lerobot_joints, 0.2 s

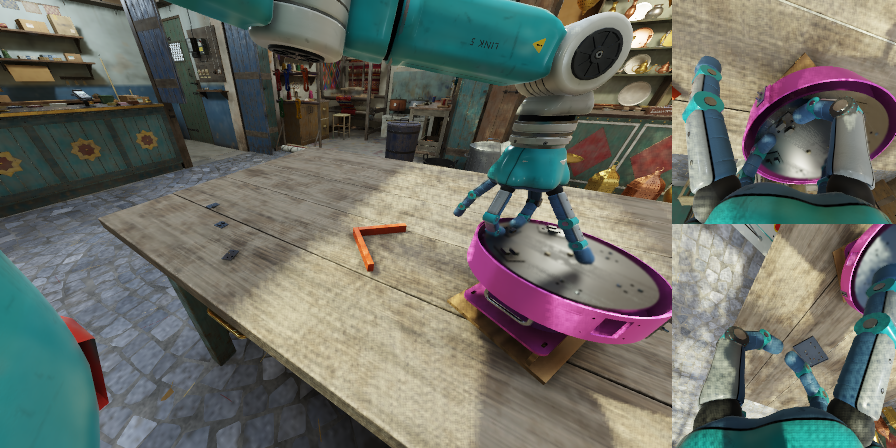R joints 71 61 -50 122 96 -103 80, 376 -225 278, 0 -1 -100, 100 -9 0, 8, tips 0 -11 111, 96 0 109, 0 11 111, -96 0 108. L joints 82 18 -78 57 -89 78 30, 533 29 121, -4 -9 -100, 91 -41 0, 30, tips 0 21 111, 81 0 119, 0 -22 111, -88 0 116. Torso joints 459. Base. Head 38 32. Camera 147 56 313, 66 53 -53, 62 -78 0
{"right_j1.pos": 71.0, "right_j2.pos": 61.0, "right_j3.pos": -49.9, "right_j4.pos": 121.9, "right_j5.pos": 96.1, "right_j6.pos": -103.2, "right_j7.pos": 80.4, "right_grip.pos": 6, "right_thumb_x.pos": 0.0, "right_thumb_y.pos": -10.7, "right_thumb_z.pos": 110.7, "right_index_x.pos": 96.1, "right_index_y.pos": 0.0, "right_index_z.pos": 108.5, "right_middle_x.pos": 0.0, "right_middle_y.pos": 10.6, "right_middle_z.pos": 110.6, "right_ring_x.pos": -96.4, "right_ring_y.pos": 0.0, "right_ring_z.pos": 108.3, "left_j1.pos": 82.3, "left_j2.pos": 17.5, "left_j3.pos": -78.5, "left_j4.pos": 56.6, "left_j5.pos": -88.8, "left_j6.pos": 77.7, "left_j7.pos": 29.8, "left_grip.pos": 24, "left_thumb_x.pos": 0.0, "left_thumb_y.pos": 21.4, "left_thumb_z.pos": 110.7, "left_index_x.pos": 81.4, "left_index_y.pos": 0.0, "left_index_z.pos": 119.0, "left_middle_x.pos": 0.0, "left_middle_y.pos": -21.7, "left_middle_z.pos": 110.7, "left_ring_x.pos": -87.7, "left_ring_y.pos": 0.0, "left_ring_z.pos": 115.7, "t1.pos": 458.8, "forward.pos": 0.0, "left.pos": 0.0, "turn_left.pos": 0.0, "pan.pos": 38.5, "tilt.pos": 32.0}

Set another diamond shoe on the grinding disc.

{"right_j1.pos": 71.0, "right_j2.pos": 61.0, "right_j3.pos": -49.9, "right_j4.pos": 122.0, "right_j5.pos": 96.1, "right_j6.pos": -103.2, "right_j7.pos": 80.4, "right_grip.pos": 6, "right_thumb_x.pos": 0.0, "right_thumb_y.pos": -10.7, "right_thumb_z.pos": 110.7, "right_index_x.pos": 96.6, "right_index_y.pos": 0.0, "right_index_z.pos": 108.9, "right_middle_x.pos": 0.0, "right_middle_y.pos": 11.1, "right_middle_z.pos": 110.6, "right_ring_x.pos": -96.5, "right_ring_y.pos": 0.0, "right_ring_z.pos": 108.2, "left_j1.pos": 82.4, "left_j2.pos": 17.5, "left_j3.pos": -78.4, "left_j4.pos": 56.7, "left_j5.pos": -88.7, "left_j6.pos": 77.8, "left_j7.pos": 29.9, "left_grip.pos": 24, "left_thumb_x.pos": 0.0, "left_thumb_y.pos": 21.8, "left_thumb_z.pos": 111.0, "left_index_x.pos": 81.1, "left_index_y.pos": 0.0, "left_index_z.pos": 119.2, "left_middle_x.pos": 0.0, "left_middle_y.pos": -22.3, "left_middle_z.pos": 110.8, "left_ring_x.pos": -88.2, "left_ring_y.pos": 0.0, "left_ring_z.pos": 115.4, "t1.pos": 458.8, "forward.pos": 0.0, "left.pos": 0.0, "turn_left.pos": 0.0, "pan.pos": 38.5, "tilt.pos": 32.0}
